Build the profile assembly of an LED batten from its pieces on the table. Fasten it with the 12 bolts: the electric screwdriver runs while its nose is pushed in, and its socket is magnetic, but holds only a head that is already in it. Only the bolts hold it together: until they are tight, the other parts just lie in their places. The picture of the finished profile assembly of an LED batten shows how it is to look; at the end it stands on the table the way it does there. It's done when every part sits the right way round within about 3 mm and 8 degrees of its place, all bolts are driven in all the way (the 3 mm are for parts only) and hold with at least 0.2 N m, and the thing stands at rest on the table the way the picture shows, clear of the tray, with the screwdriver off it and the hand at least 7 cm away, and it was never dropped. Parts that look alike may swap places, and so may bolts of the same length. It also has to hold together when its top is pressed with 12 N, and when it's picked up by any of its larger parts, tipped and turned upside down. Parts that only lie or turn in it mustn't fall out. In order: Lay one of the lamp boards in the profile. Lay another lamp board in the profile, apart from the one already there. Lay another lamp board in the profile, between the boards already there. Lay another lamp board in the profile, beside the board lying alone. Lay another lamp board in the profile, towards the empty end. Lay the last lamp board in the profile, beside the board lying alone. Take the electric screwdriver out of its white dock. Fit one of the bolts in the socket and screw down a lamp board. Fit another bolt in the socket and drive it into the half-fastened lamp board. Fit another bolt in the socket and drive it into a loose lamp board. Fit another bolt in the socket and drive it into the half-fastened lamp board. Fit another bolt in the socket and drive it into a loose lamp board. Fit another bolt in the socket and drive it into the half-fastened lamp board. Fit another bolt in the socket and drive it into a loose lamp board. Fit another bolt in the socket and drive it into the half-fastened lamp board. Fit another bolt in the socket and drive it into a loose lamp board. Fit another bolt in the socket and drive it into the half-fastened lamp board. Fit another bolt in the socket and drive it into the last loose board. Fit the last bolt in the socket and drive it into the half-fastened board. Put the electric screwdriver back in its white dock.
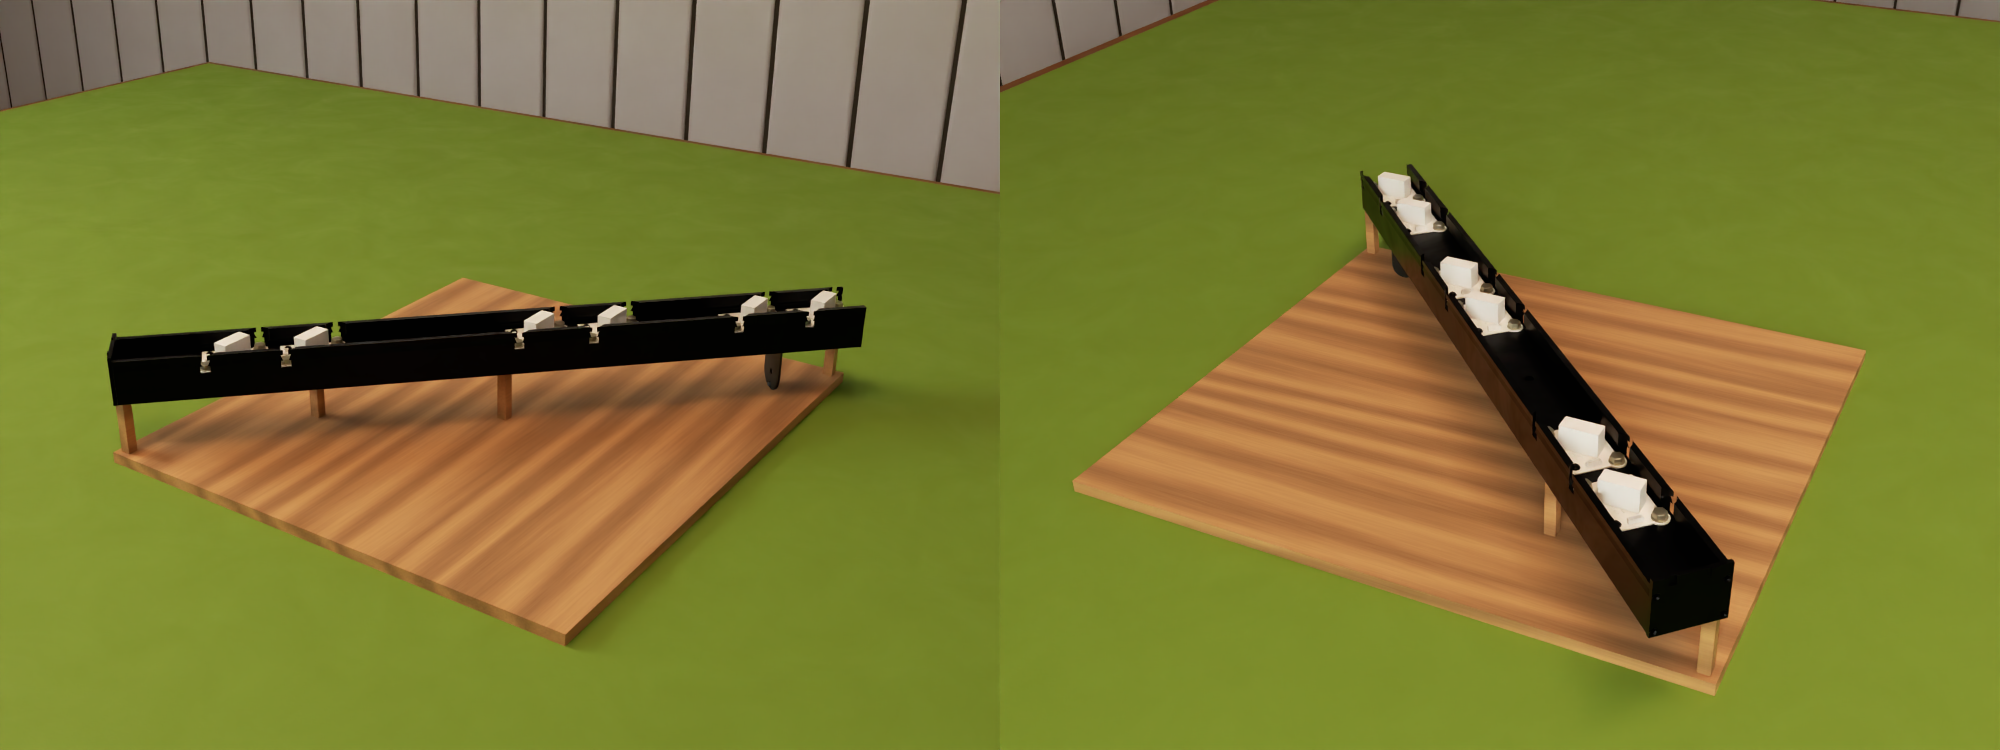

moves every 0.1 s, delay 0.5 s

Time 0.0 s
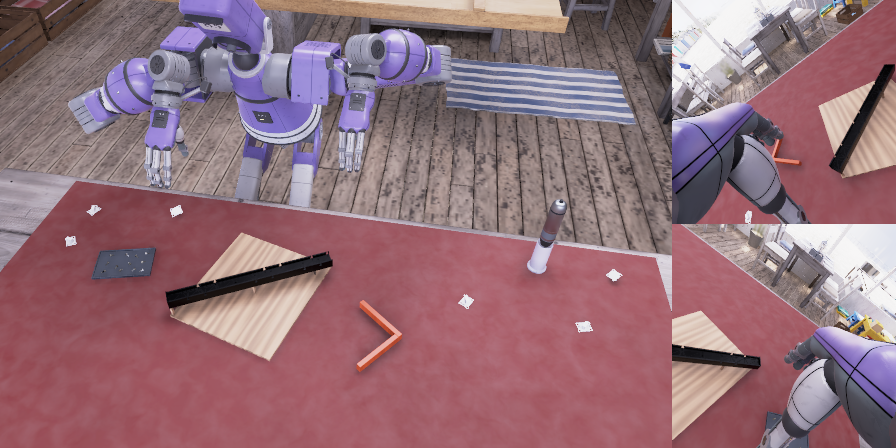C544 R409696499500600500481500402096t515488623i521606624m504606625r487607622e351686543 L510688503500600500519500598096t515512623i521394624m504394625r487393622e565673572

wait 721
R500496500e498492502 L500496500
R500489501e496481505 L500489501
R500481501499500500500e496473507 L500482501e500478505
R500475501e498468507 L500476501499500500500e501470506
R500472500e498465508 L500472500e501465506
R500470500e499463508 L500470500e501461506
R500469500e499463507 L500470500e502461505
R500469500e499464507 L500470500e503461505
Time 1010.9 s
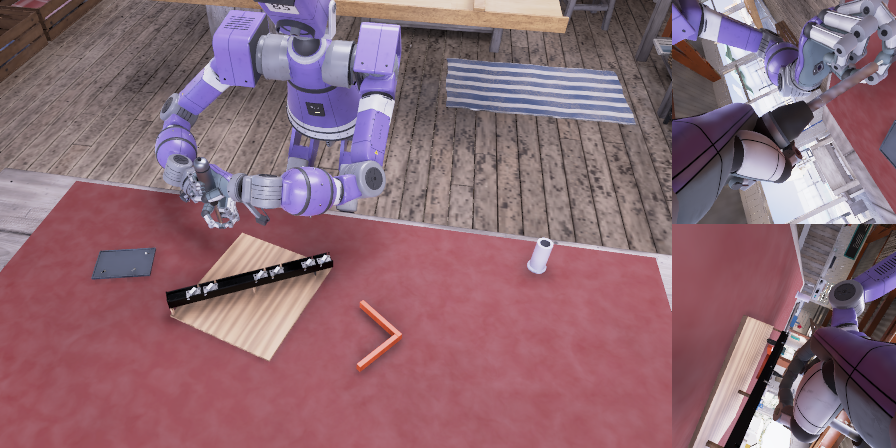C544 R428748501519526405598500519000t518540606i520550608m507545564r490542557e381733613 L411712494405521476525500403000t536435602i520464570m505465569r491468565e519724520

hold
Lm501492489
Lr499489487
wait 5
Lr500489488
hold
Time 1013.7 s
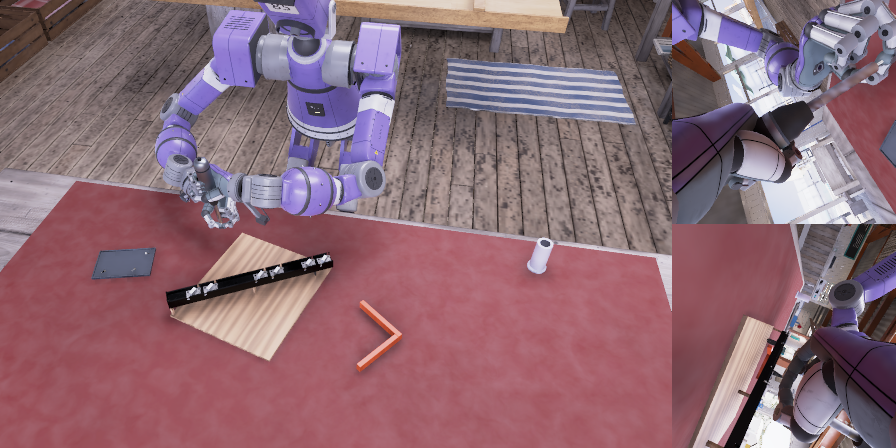C544 R428748501519526405598500519000t518540606i520550608m507545564r490542557e381733613 L411712494405521476525500403000t536435602i520464570m505465569r491468565e519724520

hold
Lr499489487
hold
hold
Lr500489488
hold
Li502493486
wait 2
Lm500491490
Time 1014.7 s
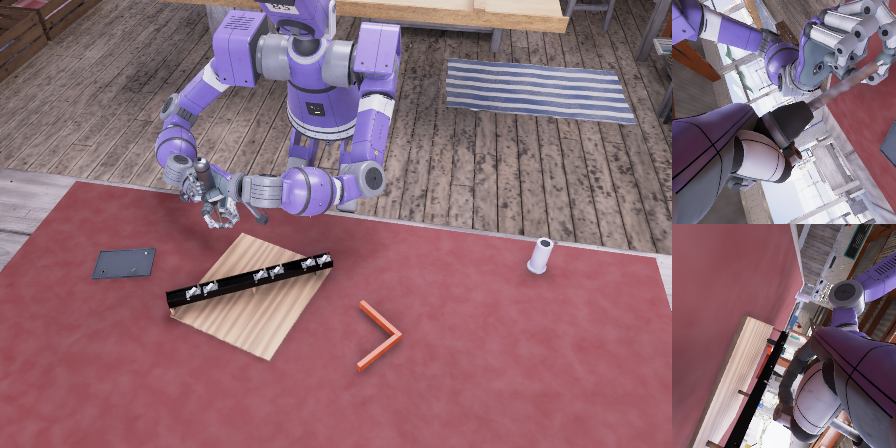C544 R428748501519526405598500519000t518540606i520550608m507545564r490542557e381733613 L411712494405521476525500403000t536435602i519464570m506465569r491468565e519724520

hold
hold
Lr499489487
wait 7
Lm499492489r498489487
hold
hold
hold
hold
hold
Lm500491489r499489488
hold
hold
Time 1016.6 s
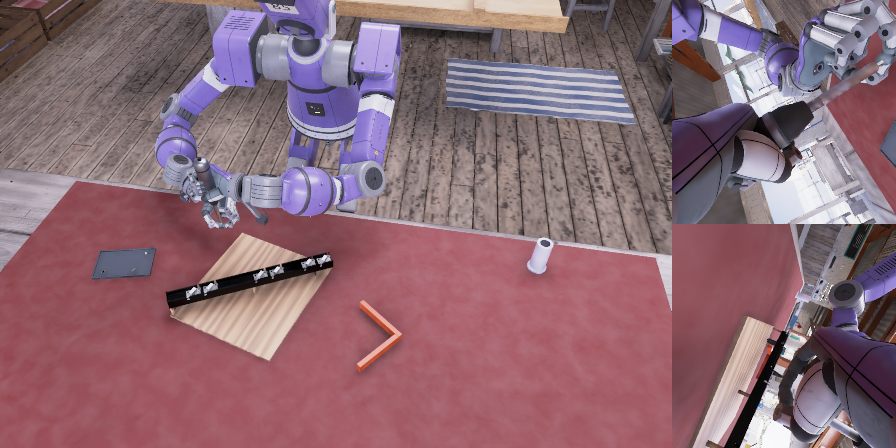C544 R428748501519526405598500519000t518540606i520550608m507545564r490542557e381733613 L411712494405521476525500403000t536435602i520464570m505465569r490468565e519724520

Lm501492489
hold
hold
Lr500489488
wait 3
Lm500491490
hold
hold
Lr499489487
hold
hold
Lt498496498
hold
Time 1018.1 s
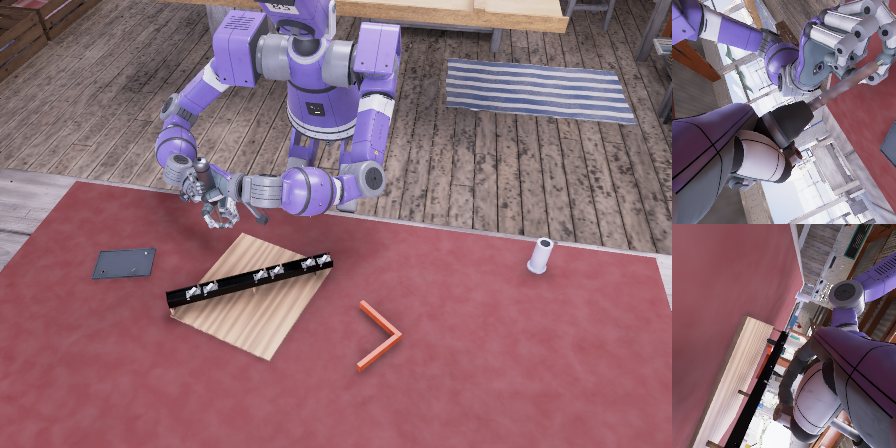C544 R428748501519526405598500519000t518540606i520550608m507545564r490542557e381733613 L411712494405521476525500403000t536435602i520464570m506465569r491468565e519724520

hold
hold
Lt498495497
Lr498489487
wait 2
Ri500497498m500500501r500500501 L500497500
Rt500500499i500501499m500499504r500499503 L500491499500499499500
R499500502t500496500i499507500m499499507r500498506 L501488492500495499500e504493495
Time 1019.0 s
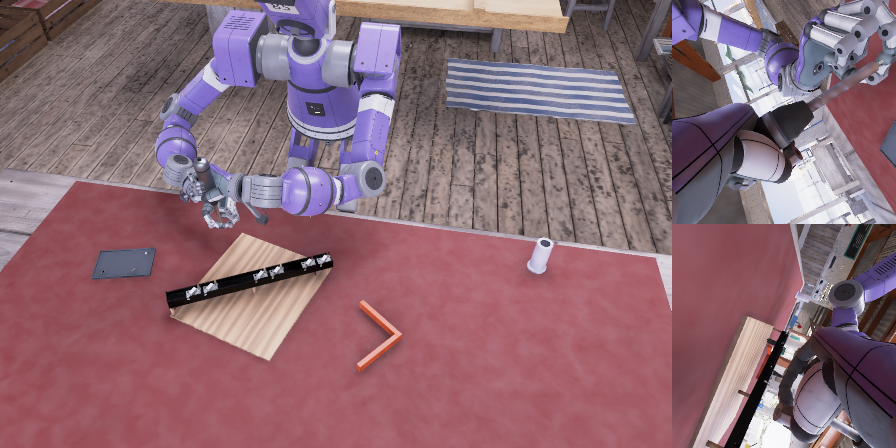C544 R428748501519526405598500519000t518540606i520550608m507545564r490542557e381733613 L411712494405521476525500403000t536435602i520464570m506465569r491468565e519724520

R495500507t500494501i499509500m499499508r500498507 L504492479499487499500
R489500510502503500500i498508501m500500506r500499506 L508497468497479499500m499492489
R483499511506508501500i499504500m500500502 L510502463496474499500r499489487
R480498509509513502500m500500501 L510505463496473499500
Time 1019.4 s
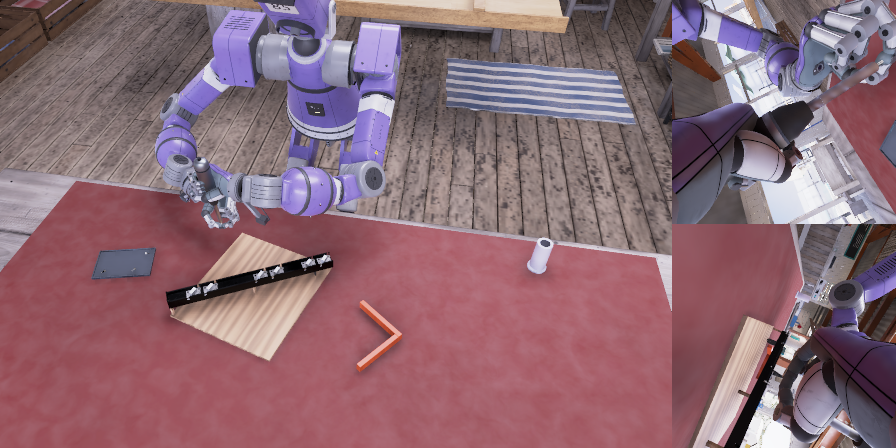C544 R428748501519526405598500519000t517540606i520551608m507545564r490542557e381733613 L411712494405521476525500403000t536435602i520464570m506465569r490468565e518724519

R483498504510515501500e475463504 L507505468496477499500
R485498499510515501500 L506505472497479499500
R486497497511515500500e487480495 L506506472497480499500m500491489r500489488
R486496496512517499500e505510500 L504507473498484499500
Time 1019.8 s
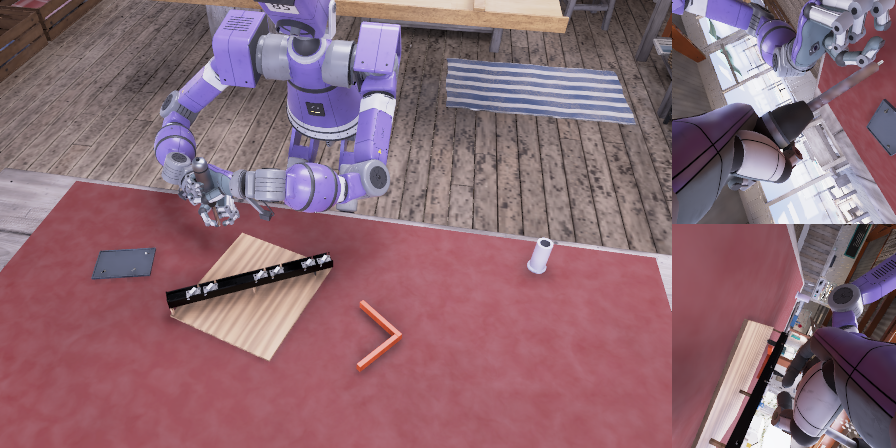C544 R426749504517527405598500518001t517535606i519559608m506543573r490540565e380731616 L413709485412521458542498409000t536435602i520464570m505465569r490468565e522722518

R483497495513520498500 L503507475498487499500
R479497494514523497500 L502510477499490499500m501491489
R479498494514523496500 L501512480500494499500
R478498493515524494500 L501511484
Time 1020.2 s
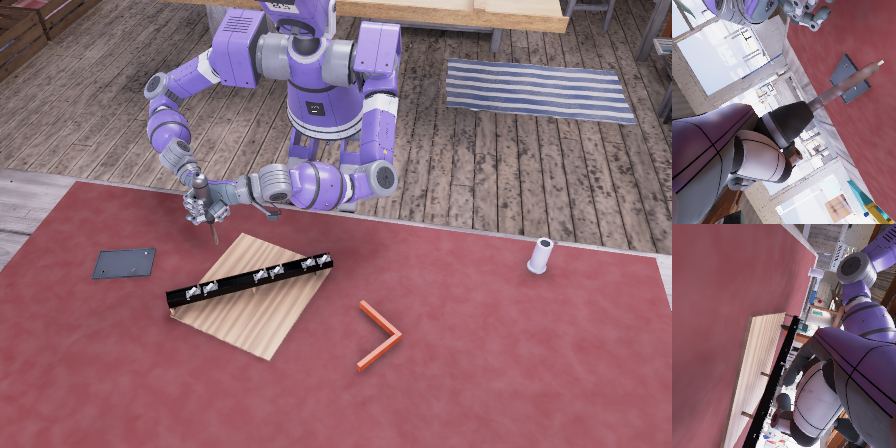C544 R417748506496541409600501496003t517534607i518560608m506543574r490540566e370716618 L417711469432518429571493430000t536435602i520464570m505465569r491469564e526724519

R478498493514523493500 L501507489
R478497493513523492500 L500503495
R478497493513523491500e507510473
R477498493512523490500 L500500500r499489488
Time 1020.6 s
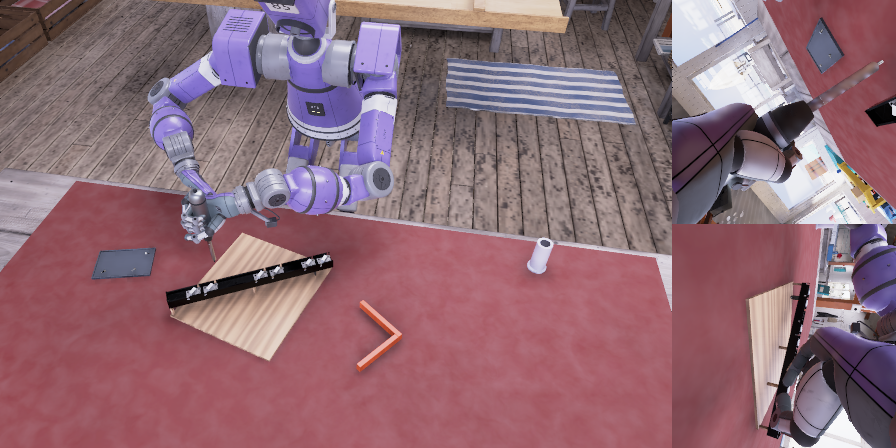C544 R409748504473558423595502469003t517534607i518560608m506543574r490540566e374724616 L419715457448516416584490446000t536435602i520464570m505465569r491468565e523725520

R478498493510523489500
R477499493509523488500
R478501493509523488500t500499500i500501500 Lm500491490
R479503494508523487500
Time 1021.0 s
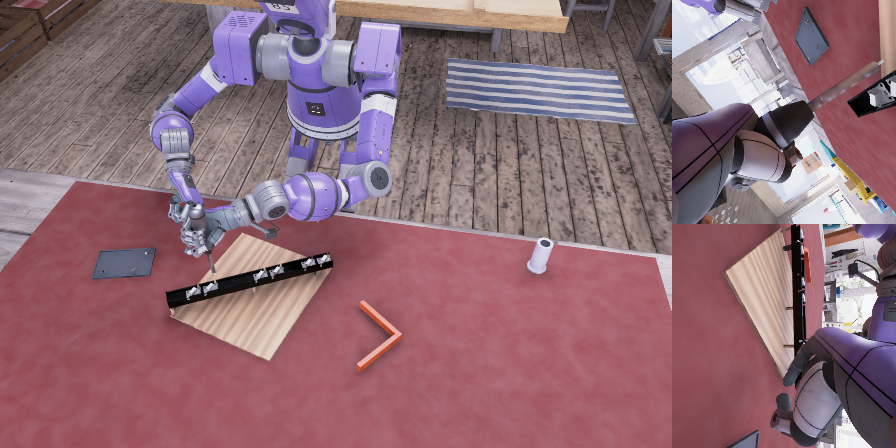C544 R398747502458575450578503438003t517534607i518560608m506543574r490540566e378730607 L420719452450516415585490448000t536435602i520464570m506465569r491468565e523724519

R480505494506523487500
R481508495505523486500 L500499501501500500500t498494497
R482511496503523486500
R484515497502523486500 L500499500
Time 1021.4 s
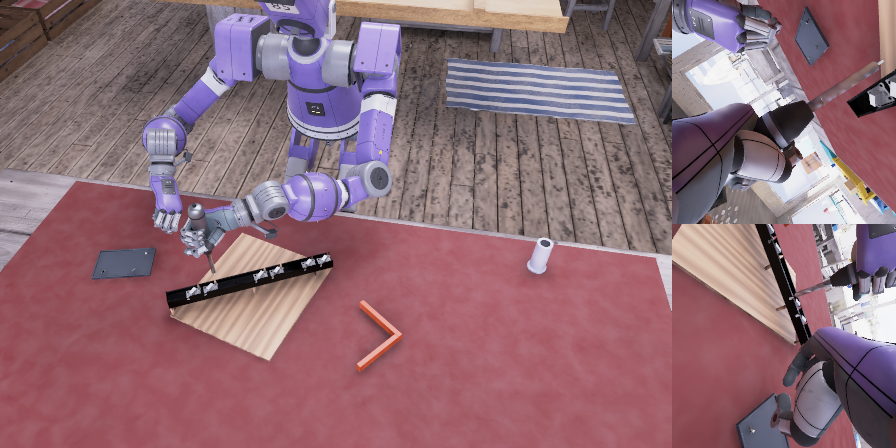C544 R388747500460589479552503415003t517534607i518560608m506543574r490540566e381732595 L420719452450516415585489448000t536435602i520464570m506465569r491468565e523724519

R487517497501522486500
R489515498500518488500 Lt498494496
R492511500500512492500
R496505500500506497500 Li501493486
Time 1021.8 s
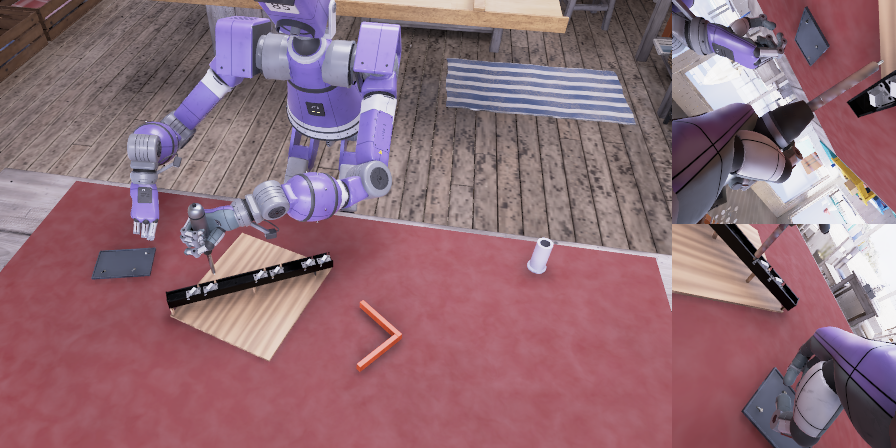C544 R380750498476597500520505402004t517533607i518561608m506543574r490540566e383733587 L420719452450516415585490448000t536435602i520464570m506465569r491468565e522724519

hold
hold
Lr498489488
hold
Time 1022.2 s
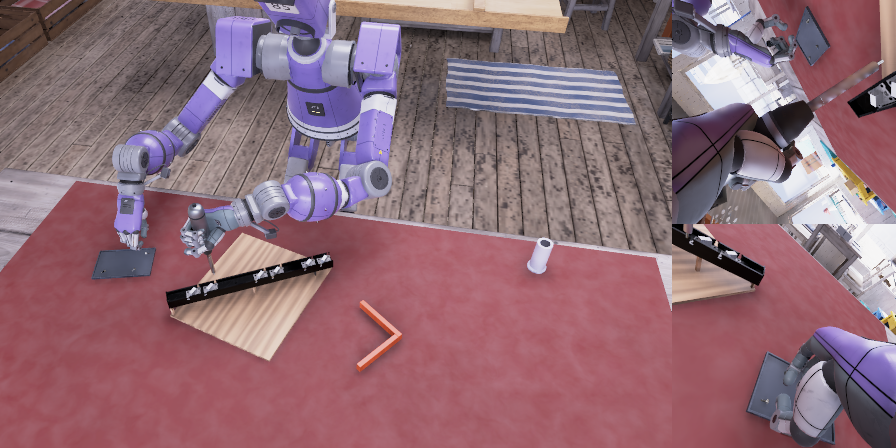C544 R374757497499600507489507401004t517533607i518561608m506543574r490540566e387736585 L419719452450516415585490448000t536435602i520464570m506465569r491468565e522724519

hold
hold
hold
Lr499489488
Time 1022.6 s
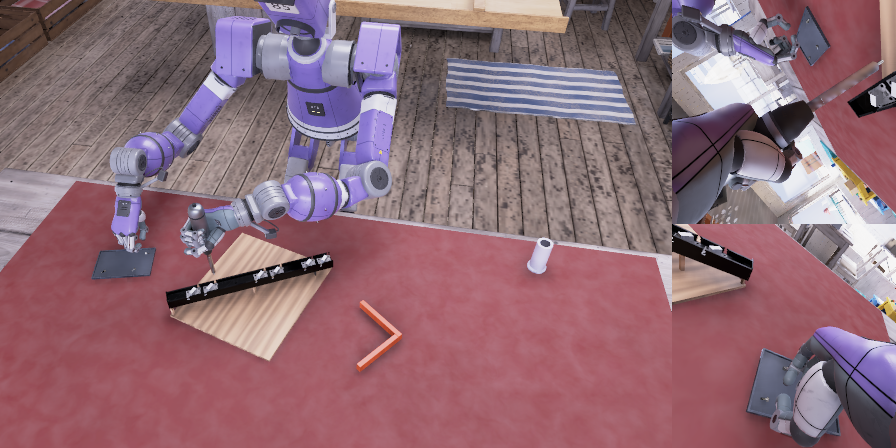C544 R374758497502600507484507402004t517533607i518561608m506543574r490540566e387736585 L419719452450516415585490448000t536435602i520464570m506465569r491468565e522724519

Lm500492489
hold
hold
hold
Lr500489488
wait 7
L500500498501500500500
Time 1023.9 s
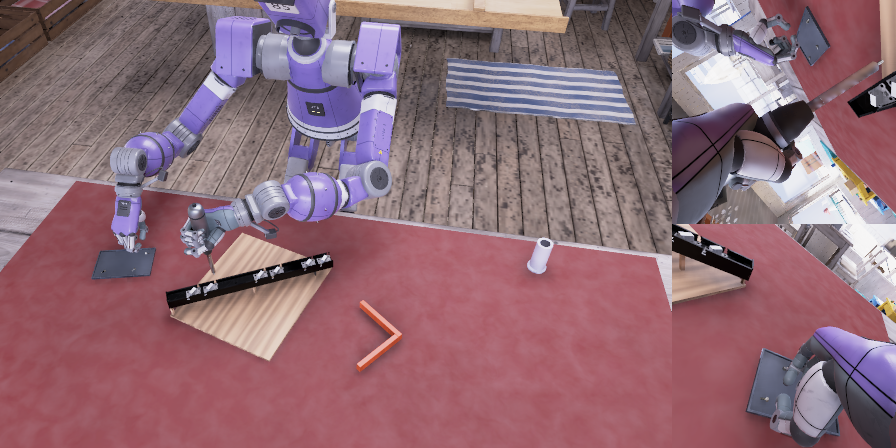C544 R373758497502600507484507401004t517533607i518561608m506543574r490540566e387736585 L419719452450516415585490448000t536435602i520464570m505465569r491468565e522724519

L501500496502500500500i502493486
L501500495t497495496
L501500494502500500500
L501501495503500500500
L502501495m500491490r499489487
L502500494502500500500t498496498
L502500494502500500500
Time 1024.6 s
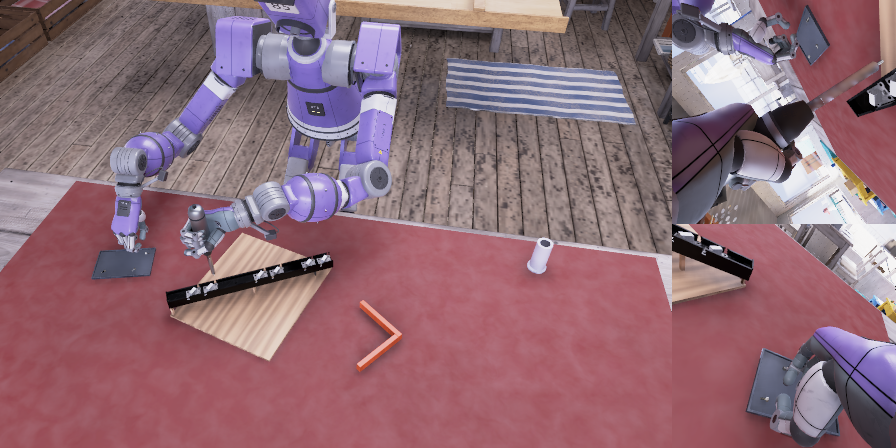C544 R373758497502600507484507401004t517533607i518561608m506543574r490540566e387736585 L420719451450517415585491448000t536435602i520464570m505465569r491468565e522724519

L501500495502501501500
L501500495
L501499495502500500500
L502500495503500500500
